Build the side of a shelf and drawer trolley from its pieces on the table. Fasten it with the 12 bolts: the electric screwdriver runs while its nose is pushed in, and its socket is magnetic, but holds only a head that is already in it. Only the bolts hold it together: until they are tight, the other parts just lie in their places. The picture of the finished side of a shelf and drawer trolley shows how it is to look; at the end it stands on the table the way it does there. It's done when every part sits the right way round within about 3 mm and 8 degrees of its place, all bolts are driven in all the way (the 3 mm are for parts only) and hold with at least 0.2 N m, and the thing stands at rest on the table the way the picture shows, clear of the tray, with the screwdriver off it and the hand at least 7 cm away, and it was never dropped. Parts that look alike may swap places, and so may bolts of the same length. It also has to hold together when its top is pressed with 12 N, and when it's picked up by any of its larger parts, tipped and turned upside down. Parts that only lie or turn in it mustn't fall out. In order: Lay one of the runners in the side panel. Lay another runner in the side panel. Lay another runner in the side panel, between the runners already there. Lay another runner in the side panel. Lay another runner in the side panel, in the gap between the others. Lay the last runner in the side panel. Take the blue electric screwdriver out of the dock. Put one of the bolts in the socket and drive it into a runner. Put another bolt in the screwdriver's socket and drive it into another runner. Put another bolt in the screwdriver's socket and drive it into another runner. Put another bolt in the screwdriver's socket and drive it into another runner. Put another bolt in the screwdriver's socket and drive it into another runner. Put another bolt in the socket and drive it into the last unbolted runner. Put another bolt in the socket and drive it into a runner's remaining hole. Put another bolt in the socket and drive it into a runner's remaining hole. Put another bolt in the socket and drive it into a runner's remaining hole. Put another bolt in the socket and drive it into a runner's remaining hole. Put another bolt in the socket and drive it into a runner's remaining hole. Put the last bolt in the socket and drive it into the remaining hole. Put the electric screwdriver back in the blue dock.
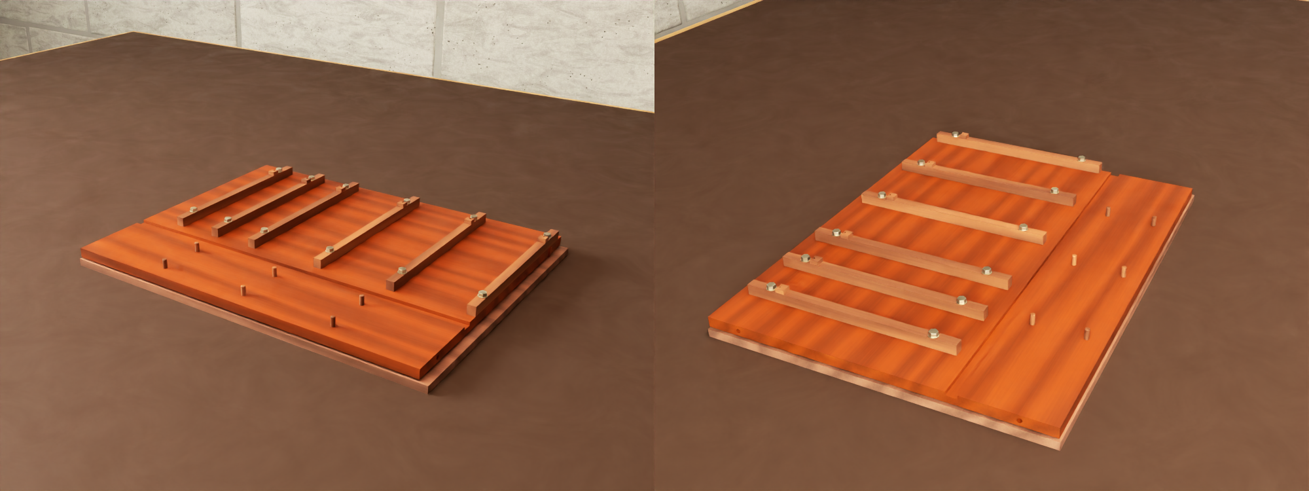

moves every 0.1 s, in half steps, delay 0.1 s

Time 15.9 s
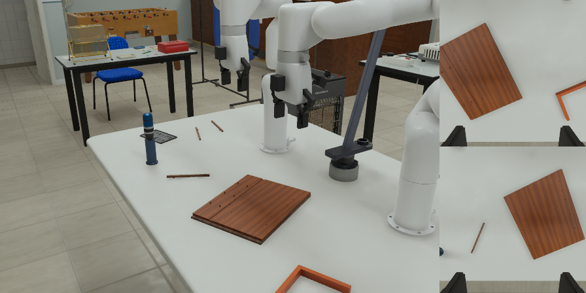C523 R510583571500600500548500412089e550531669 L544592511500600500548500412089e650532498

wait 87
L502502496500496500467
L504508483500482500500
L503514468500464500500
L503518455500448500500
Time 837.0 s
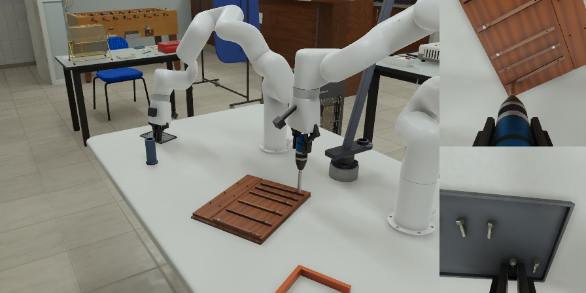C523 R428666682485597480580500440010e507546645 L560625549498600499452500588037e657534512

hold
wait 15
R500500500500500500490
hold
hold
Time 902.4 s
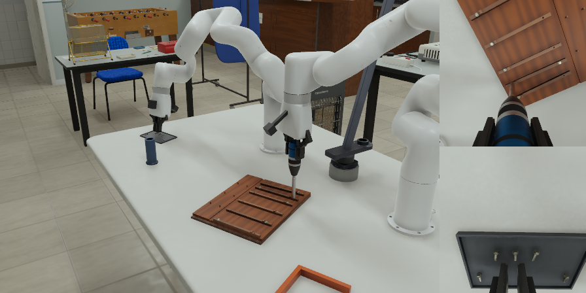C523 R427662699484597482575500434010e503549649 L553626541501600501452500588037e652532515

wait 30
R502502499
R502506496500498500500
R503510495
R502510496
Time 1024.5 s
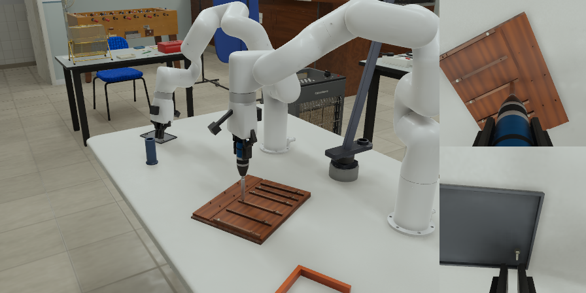C523 R431662679484597481579501438010e512542644 L514624538500600500453500588037e614531511

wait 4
L500494500
L499492498
L496494495503500497500
L493498492505500496500
L494500490506500495500
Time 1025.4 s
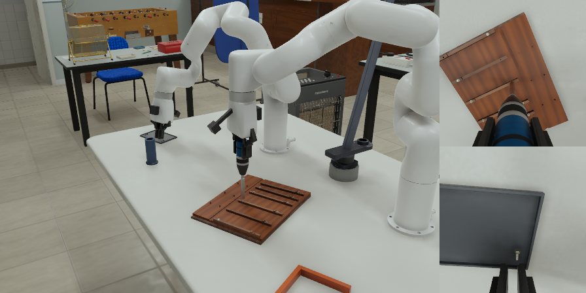C523 R431662679484597481579501438010e512542644 L514623538500600501453499588037e613532511

L493496492507500496500
L492496491507500496500
L493498492505500496500
L498500494503500497500
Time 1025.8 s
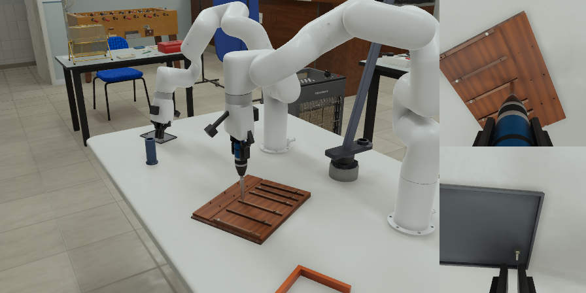C523 R431662679484597481579501438010e512542644 L512623536503600506453497588037e611532510

hold
hold
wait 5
L501498502
L501500502
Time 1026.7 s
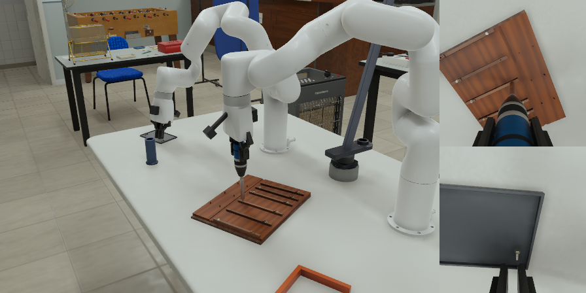C523 R431662679484597481579501438010e512542644 L512623535505600507453496588037e610532510

hold
L500502500
L500502500
L500502500
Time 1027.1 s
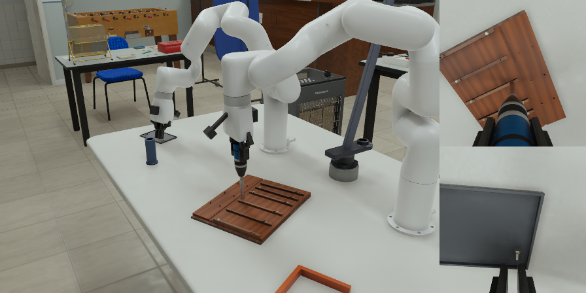C523 R431662679484597481579501438010e512542644 L512623535504600507453496588037e610532510

L500500500
L500502500
hold
L500498500
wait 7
L503500500
L503502500
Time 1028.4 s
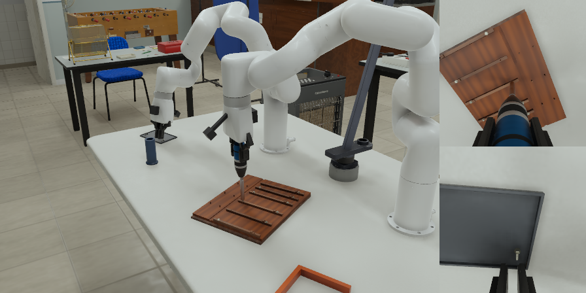C523 R431662679484597481579501438010e512542644 L512624535505600507453496588037e610532510

L504504499
L504508499
L504510499
L504512499
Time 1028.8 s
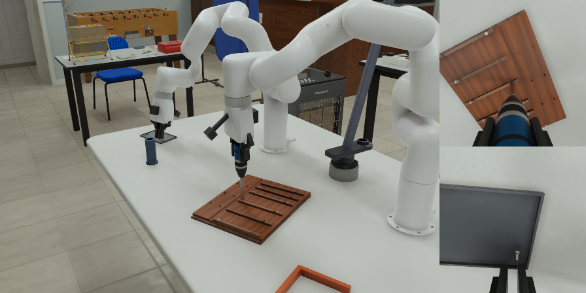C523 R431662679484597481579501438010e512542644 L512624535504600507453495588037e611532510

L504514499
hold
hold
hold
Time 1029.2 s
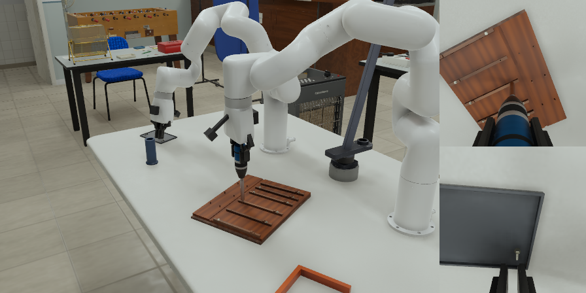C523 R431662679484597481579501438010e512542644 L513625535504600508453495588037e611532510

L506514500
L504512499
hold
hold
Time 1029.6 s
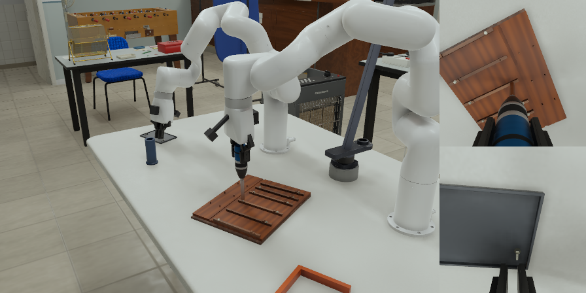C523 R431662679484597481579501438010e512542644 L513625535504600508453495588037e611532510

hold
hold
hold
hold
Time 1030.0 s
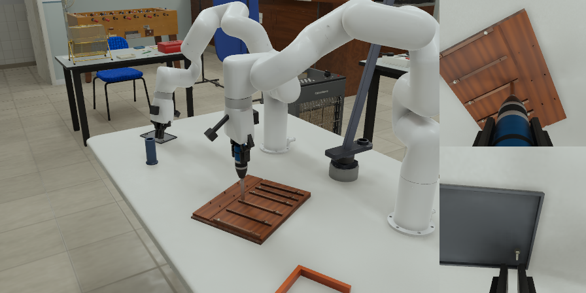C523 R431662679484597481579501438010e512542644 L513625535504600508453495588037e611532510

hold
hold
hold
hold
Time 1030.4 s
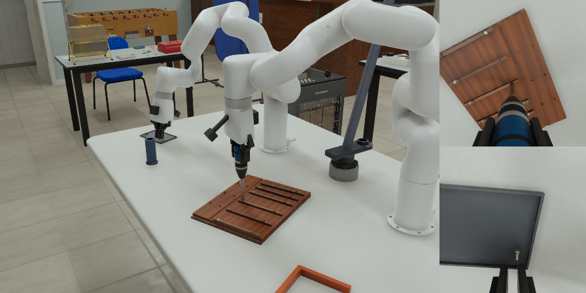C523 R431662679484597481579501438010e512542644 L513625535504600508453495588037e611532510

hold
hold
L504510502496500498500
L507510505494500500500
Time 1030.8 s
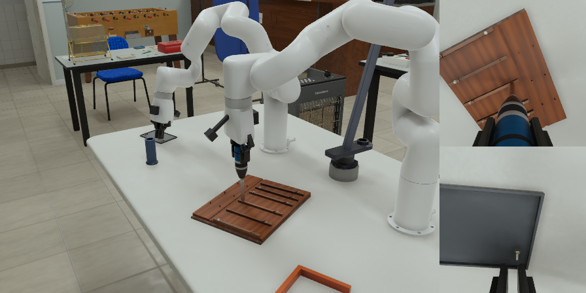C523 R431662679484597481579501438010e512542644 L513625535504600507453495588037e611532510

L509508508493500501500
L509508508491500502500
L509510508491500502500
L508510506493500501500
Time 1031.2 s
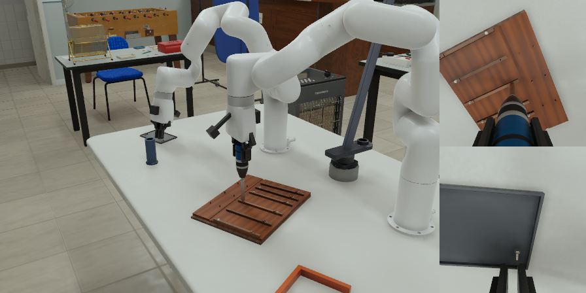C523 R431662679484597481579501438010e512542644 L514625537501600502453498588037e613532511

L505508503494500500500
L504508502
hold
hold
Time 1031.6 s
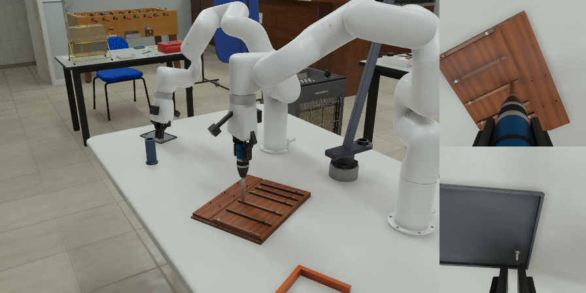C523 R431662679484597481579501438010e512542644 L514625538500600500453500588037e613532511

hold
hold
hold
L504510499
